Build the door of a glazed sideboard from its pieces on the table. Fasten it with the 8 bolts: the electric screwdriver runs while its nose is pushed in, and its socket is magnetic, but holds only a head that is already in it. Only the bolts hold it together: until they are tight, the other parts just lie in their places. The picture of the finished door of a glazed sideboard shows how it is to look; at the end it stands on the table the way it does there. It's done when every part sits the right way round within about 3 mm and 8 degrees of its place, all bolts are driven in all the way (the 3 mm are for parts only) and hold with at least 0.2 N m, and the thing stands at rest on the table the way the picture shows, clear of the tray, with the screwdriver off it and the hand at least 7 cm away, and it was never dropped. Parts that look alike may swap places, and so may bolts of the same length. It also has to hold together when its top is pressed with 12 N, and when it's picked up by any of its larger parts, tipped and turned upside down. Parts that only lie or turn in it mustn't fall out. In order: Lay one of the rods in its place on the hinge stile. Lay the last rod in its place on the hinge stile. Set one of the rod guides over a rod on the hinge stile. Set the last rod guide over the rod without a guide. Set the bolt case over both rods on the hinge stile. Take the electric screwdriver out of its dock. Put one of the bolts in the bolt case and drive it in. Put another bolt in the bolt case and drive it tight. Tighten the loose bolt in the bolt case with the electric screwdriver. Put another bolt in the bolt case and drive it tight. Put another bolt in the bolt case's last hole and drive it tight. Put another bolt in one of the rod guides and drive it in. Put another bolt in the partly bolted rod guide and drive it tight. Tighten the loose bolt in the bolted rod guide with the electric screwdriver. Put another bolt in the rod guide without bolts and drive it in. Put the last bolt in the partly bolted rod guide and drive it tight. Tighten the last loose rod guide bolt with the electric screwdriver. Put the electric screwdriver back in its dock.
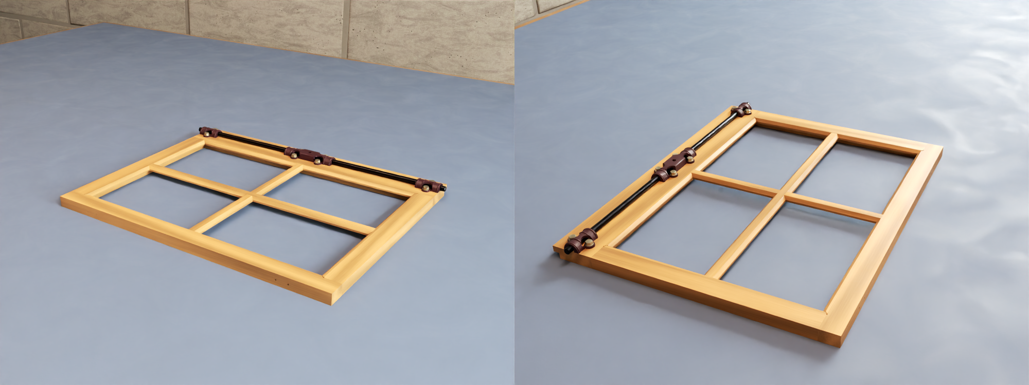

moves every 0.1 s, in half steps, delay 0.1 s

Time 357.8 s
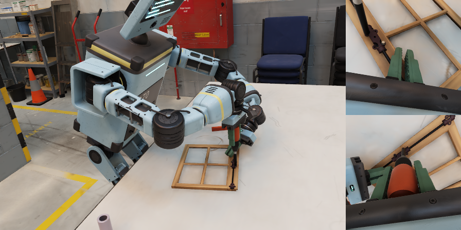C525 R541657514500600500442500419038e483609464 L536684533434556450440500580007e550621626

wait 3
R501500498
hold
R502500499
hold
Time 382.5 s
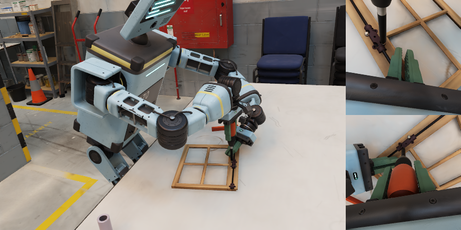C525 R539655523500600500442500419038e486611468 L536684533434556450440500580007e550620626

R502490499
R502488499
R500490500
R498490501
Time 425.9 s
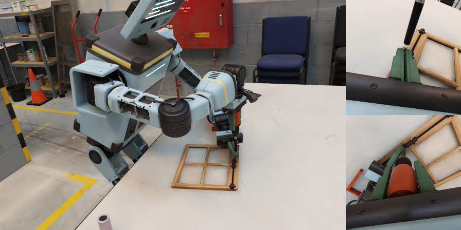C525 R543645522499600500442500419038e489603468 L543678522511527404401500489002e525653650

R500502500
R500502500
R500502500
R498502501
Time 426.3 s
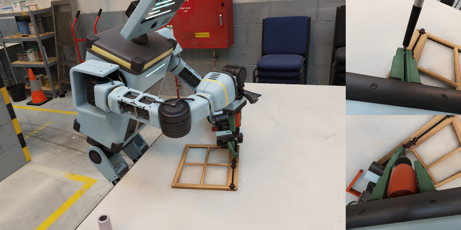C525 R543646522499600500442500419038e489603468 L543678522511527404401500489002e525653650

R498502501
R500504500
R500504500
R500498500
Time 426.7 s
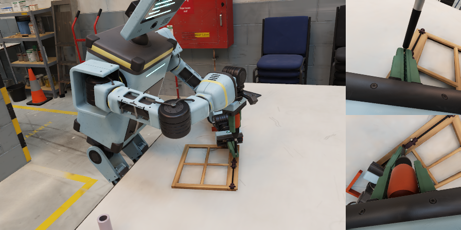C525 R543647522499600500442500419038e489604468 L543678522511527404401500489002e525653650

hold
hold
hold
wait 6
R500498500500506500500
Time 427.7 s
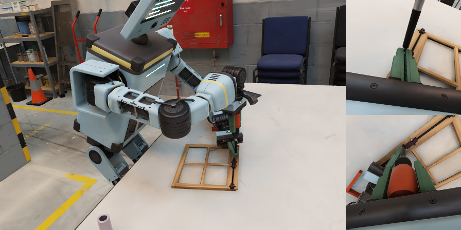C525 R543647521499600500442500419038e489603468 L543678522511527404401500489002e525653650

R498498501500522500500
R498500501500534500500
R500500500500538500500
R500498500500538500500
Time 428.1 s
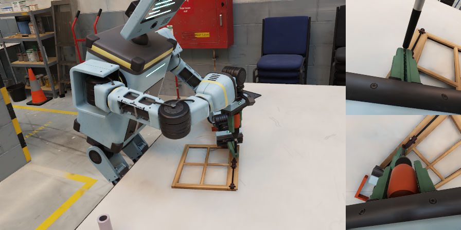C525 R543647521500600500425500434038e489604468 L543678522511527404401500489002e525653650

R500498500500536500500
R500500500500536500500
R500500500500538500500
R498498501500538500500
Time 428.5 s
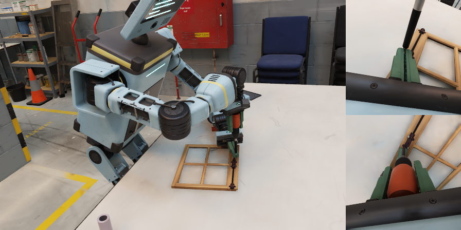C525 R543647521500600501409500458038e489605468 L543678522511527404401500489002e525653650

R498498501500536500500
R500500500500536500500
R500500500500536500500
R500498500500536500500
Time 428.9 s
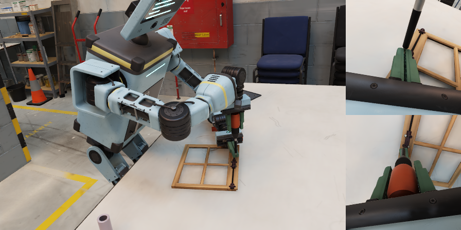C525 R543647521500600501401500485038e488606469 L543678522511527404401500489002e525653650

R498498501500536500500
R498500501500538500500
R500500500500538500500
R500498500501530502500
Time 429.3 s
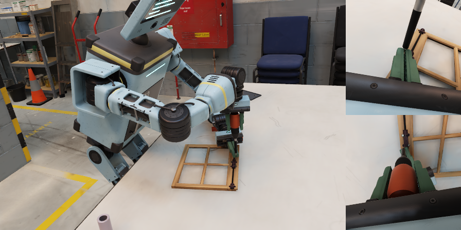C525 R543647522500600501401500514038e488607469 L543678522511527404401500489002e525653650

hold
R498500501500502500500
hold
R500498500
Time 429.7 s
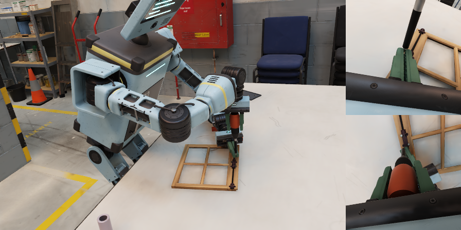C525 R543647522500600501402500520038e488607469 L543678522511527404401500489002e525653650

Re499510504
hold
hold
R498500501500498500500
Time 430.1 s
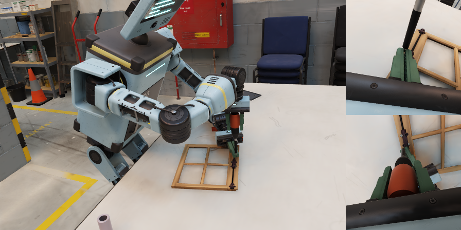C525 R543647521500600501402500520038e488609469 L543678522511527404401500489002e525652650

R500500500500486500500
R500500500500472500500
R500498500500464500500
R500500500500462500500
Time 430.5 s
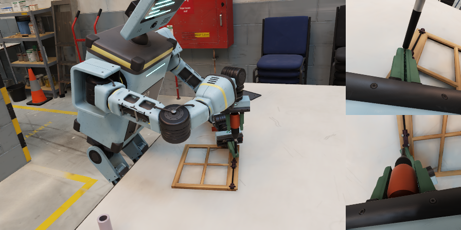C525 R543647521500600501400500502038e488608469 L543678522511527404401500489002e525653650

R500500500500462500500
R500498500500464500500
R500498500500464500500
R500500500500462500500
